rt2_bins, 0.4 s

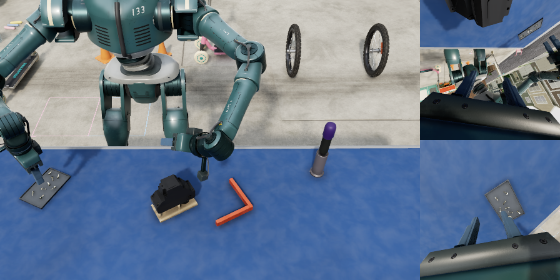R 510 -252 137, 1 -1 -100, -70 -72 0, 48. L 465 177 226, -56 -63 -54, 33 -77 54, 58. Base. Camera 1233 290 1035, -69 -1 -72, 0 100 -1

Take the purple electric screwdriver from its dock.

0 111 122 92 129 129 181 164 122 195 132 154 95 98 119 128 128 128
